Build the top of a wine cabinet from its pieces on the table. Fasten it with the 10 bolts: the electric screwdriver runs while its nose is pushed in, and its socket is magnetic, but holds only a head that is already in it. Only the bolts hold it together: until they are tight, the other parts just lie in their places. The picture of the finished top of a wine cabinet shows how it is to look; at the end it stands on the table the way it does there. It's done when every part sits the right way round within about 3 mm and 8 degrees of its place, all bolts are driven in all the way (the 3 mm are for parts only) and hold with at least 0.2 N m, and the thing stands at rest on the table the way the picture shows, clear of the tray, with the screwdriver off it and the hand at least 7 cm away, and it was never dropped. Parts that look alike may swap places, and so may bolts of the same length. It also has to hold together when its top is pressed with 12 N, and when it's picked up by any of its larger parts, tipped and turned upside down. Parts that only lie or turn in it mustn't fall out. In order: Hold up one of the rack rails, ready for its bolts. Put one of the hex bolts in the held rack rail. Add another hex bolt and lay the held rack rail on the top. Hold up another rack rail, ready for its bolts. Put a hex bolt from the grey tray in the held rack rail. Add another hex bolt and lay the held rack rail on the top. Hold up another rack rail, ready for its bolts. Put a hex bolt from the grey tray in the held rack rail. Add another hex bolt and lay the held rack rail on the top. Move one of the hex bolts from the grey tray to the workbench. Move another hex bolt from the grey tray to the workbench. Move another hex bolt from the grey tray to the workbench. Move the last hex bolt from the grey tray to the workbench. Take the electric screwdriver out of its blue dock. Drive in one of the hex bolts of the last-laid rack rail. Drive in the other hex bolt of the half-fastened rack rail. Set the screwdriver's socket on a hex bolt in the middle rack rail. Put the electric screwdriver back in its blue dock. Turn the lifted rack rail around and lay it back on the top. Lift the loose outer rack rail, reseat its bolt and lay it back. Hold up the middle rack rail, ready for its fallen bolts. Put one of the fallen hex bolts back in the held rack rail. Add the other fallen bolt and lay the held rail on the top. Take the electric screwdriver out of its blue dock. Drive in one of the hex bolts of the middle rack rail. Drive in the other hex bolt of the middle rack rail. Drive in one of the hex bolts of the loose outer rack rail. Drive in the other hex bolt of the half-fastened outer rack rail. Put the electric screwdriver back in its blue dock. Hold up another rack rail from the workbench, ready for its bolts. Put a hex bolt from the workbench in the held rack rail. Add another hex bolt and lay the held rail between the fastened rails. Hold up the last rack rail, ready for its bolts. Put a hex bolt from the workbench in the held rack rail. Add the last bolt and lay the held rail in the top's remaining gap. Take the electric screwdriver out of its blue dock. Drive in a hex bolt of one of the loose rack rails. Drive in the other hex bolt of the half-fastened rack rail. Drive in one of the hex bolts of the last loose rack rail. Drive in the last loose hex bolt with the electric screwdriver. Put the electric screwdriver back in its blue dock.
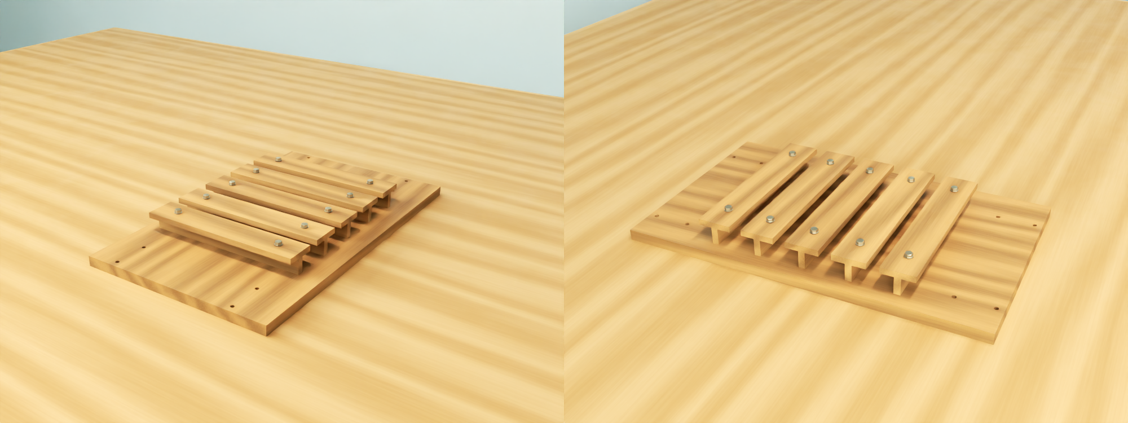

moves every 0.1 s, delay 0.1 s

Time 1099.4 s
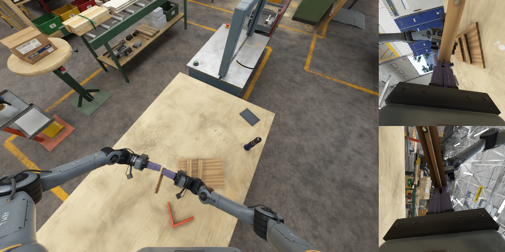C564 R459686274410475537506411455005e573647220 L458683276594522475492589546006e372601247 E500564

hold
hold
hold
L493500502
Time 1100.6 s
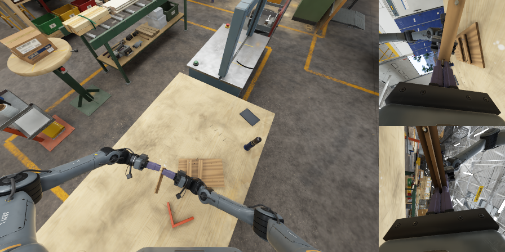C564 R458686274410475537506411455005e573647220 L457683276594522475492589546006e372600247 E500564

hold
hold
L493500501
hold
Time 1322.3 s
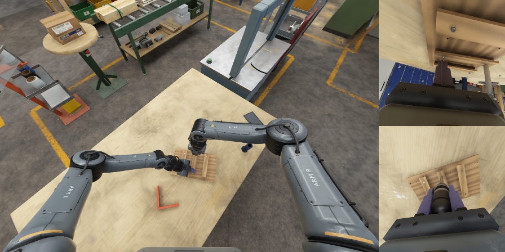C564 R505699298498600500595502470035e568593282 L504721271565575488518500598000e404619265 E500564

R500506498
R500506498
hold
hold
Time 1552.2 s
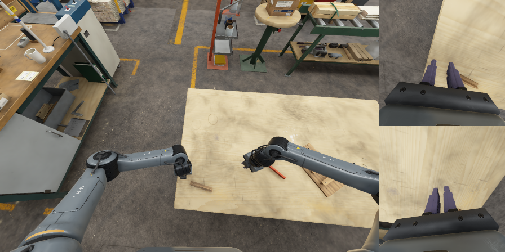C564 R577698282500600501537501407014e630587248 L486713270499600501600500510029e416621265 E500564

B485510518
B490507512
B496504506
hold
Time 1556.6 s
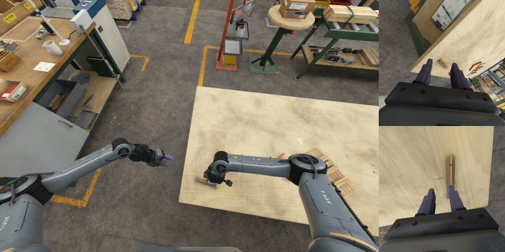C565 R526717264501600501473502404034e596619266 L468694285564577498566447554046e374610241 E500564

R478507492500507500500 L492493506498496493500
R489504496500505500500 L497496503499498496500
R497501499 L500498501500499498500
L500500500
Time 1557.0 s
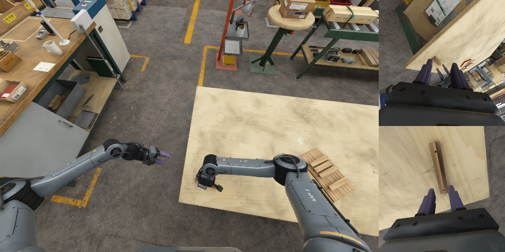C565 R520719261501600501466502406034e590623266 L466692286569572499560444557046e372609238 E500564

hold
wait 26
R500501500
R500505500
R500511500
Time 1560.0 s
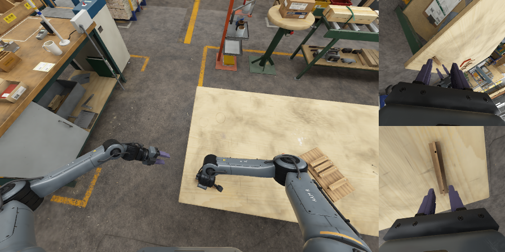C565 R520719261501600501466502406034e590623266 L466692286569572500560444557046e372609238 E500564

R500518499
R500523499
R500523500
R500520500
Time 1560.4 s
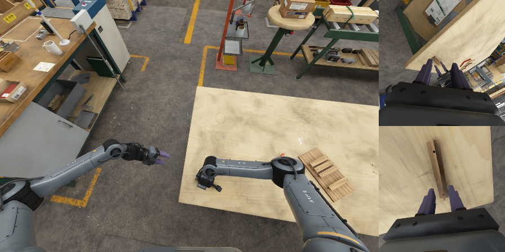C565 R520728261501600501466501406034e589626263 L466692286569572499560444557046e372609238 E500564

R500513500
R499507500
hold
hold
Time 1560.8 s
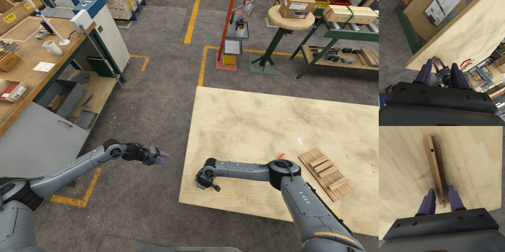C565 R520733261501600501466502406034e588628262 L466692286569572500560444557046e372609238 E500564

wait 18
R500500500500500500466
hold
hold
hold
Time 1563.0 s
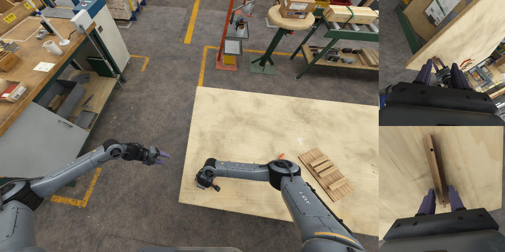C565 R520733261501600501466502406020e588627262 L466692286569572500560444557046e372609238 E500564

hold
hold
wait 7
L501500499
R500498500 L505499498498499498500
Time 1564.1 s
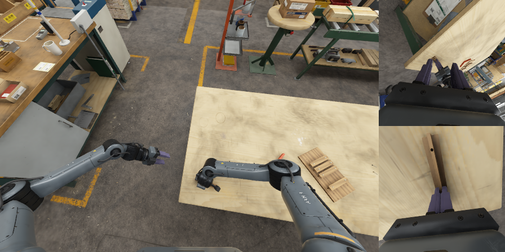C565 R520733261501600501466502406005e588628262 L466692286569572500560444557046e372609238 E500564

R500493500e501496504 L511498497495498496500
R501485501 L519496494492497493500
R502477502500500502500 L527495491489496489500
R503471503501499507500 L533493489487495487500
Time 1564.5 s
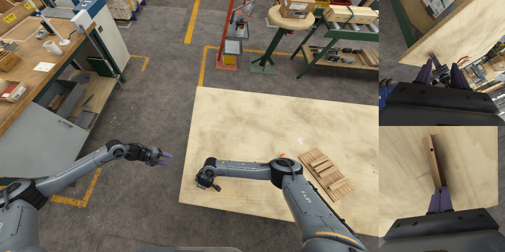C565 R520727262499600502466501406005e590625264 L474691284577564495550445566046e375612239 E500564

R507468503502497512500 L536492488485494486500
R510466504502496518500 L537492488485494485500
R512467505503495524500 L537492489485494485500
R513467506503494527500e563466463 L536491489485494485500
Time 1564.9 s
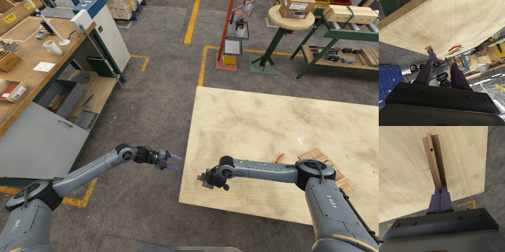C565 R523712263474596504472496404005e613614257 L490687279590543490532452582046e381621238 E500564

R513467507504494528500 L536492488485494485500
R512466508505494528500 L535492489485494486500
R514466507505494529500 L535492489484494486500
R515465507504493529500 L535491491485494485500
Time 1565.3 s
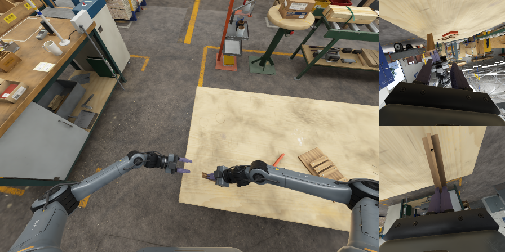C565 R528697266437577504484492402005e633601240 L506683275598520491515468594046e389631234 E500564

R516464507504493528500 L535491491485494485500
R516464506504494528500 L534491491485494486500
R516465506504494528500 L533492491485494486500
R516467506503494526500 L532493492486495486500
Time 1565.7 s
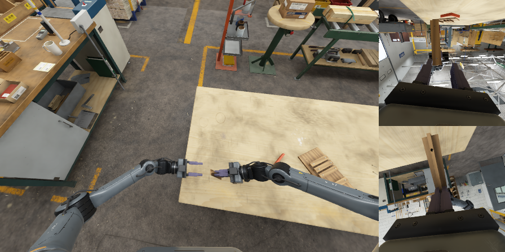C565 R535680269410545500497493400005e640594231 L521679271600496499501488599046e401641228 E500564

R514471505503495523500 L527494494488495488500
R511478504502497517500 L520495495491496492500
R507486502501498511500 L512497496494497495500
hold
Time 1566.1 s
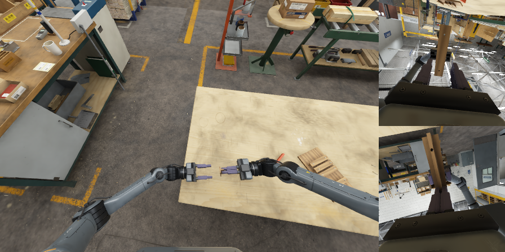C565 R539669271402520495504496400005e640594230 L531676269598482506494503600046e410647222 E500564

R500499500500499502500 L501500500
hold
hold
hold
hold
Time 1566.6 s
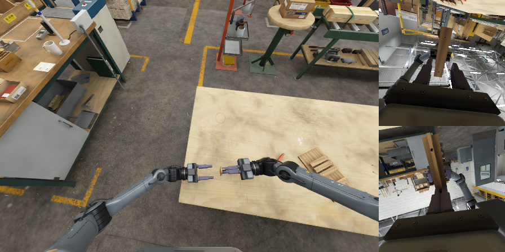C565 R539669271402518494505496400005e640594230 L531676269598482506494503600046e411647222 E500564

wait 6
B502497498
B506492496
R502500501 B510486494
B513481491
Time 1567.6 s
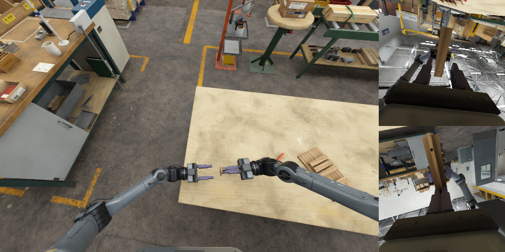C563 R542668273402518497502496400005e643593231 L533675272598482504497503600046e413646229 E500564

B516476488
B520471486
B523466484
B525462482
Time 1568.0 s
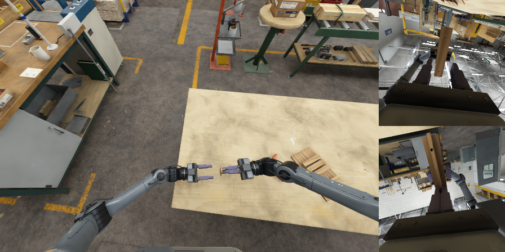C564 R544667271402518498501496400005e645592228 L535674270598482503498503600046e416645229 E500564

B528458480
B531455478
B533452476
B534448475
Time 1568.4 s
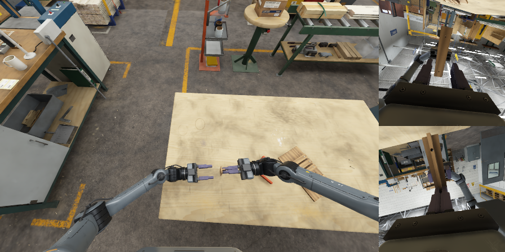C564 R548667279402518498501496400005e650593235 L539675278598482502498503600046e420645238 E500564

B536445474
B537444473
B538443472
B539441472
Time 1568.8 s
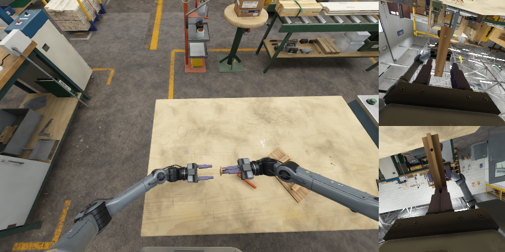C564 R547666275402518499500496400005e649591230 L538673274598482502498503600046e419644235 E500564

B539440471
B539440471
B539441472
B539442472
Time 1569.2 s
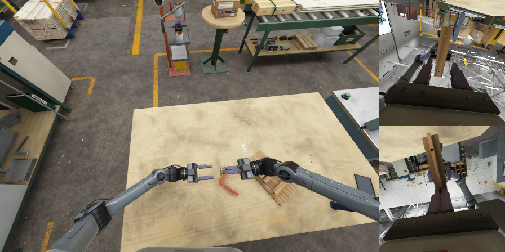C564 R549665278402518499500496400005e650590233 L540672277598482502499503600046e421643238 E500564

B538444472
B536446474
B535448475
B533450476
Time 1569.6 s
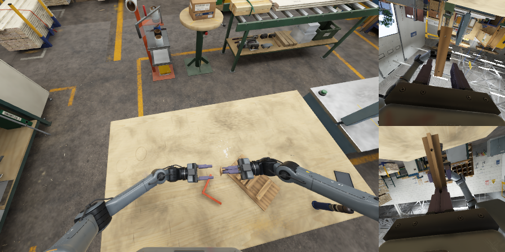C564 R546665271402518498501496400005e648590227 L537672270598482503497503600046e419643229 E500564

B531454478
B528458480
B526462481
B523466483
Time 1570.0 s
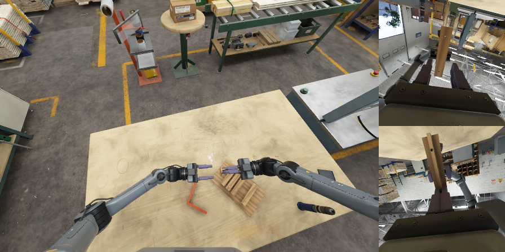C564 R544668270402518499501496400005e645593226 L536675269598482502498503600046e416646229 E500564

B520471486
B517475488
B513480490
B510486493
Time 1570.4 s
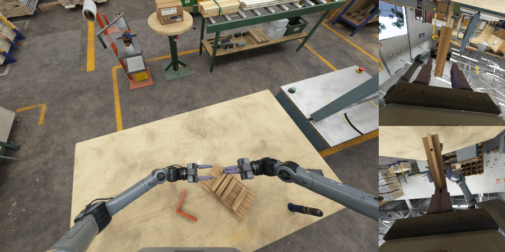C564 R540668272402518497502496400005e640593228 L531675271598482504497503600046e410646227 E500564

B506491496
hold
hold
hold
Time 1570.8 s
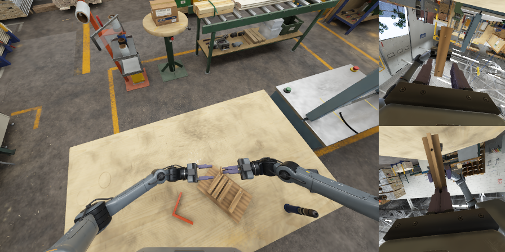C564 R540667269402518496503496400005e639592226 L531674268598482504496503600046e410645222 E500564

hold
hold
hold
hold
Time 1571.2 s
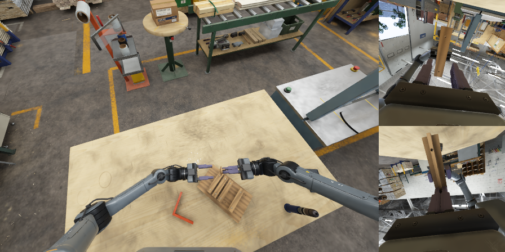C564 R540667269402518496503496400005e639592226 L531674268598482504496503600046e410645223 E500564

hold
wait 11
L501500500
L505499500
L510498500
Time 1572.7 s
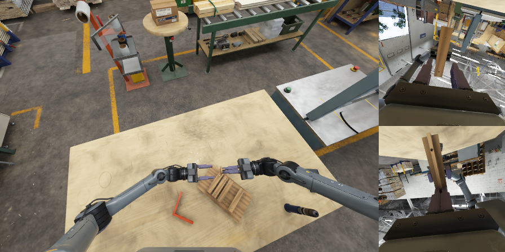C564 R540667269402518496503496400005e639592226 L532674268598482504496503600046e410645223 E500564

L516497500499499501500
L518497499
L516497499
L512497501
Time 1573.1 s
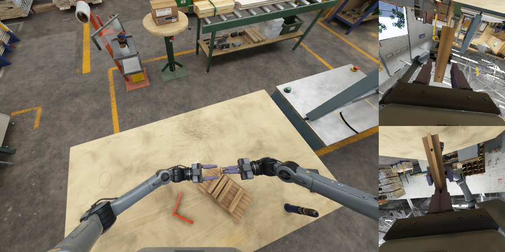C564 R540667269402518496503496400005e639592226 L539673268598483505495504600046e415647223 E500564

L509498501
L507499500
hold
hold
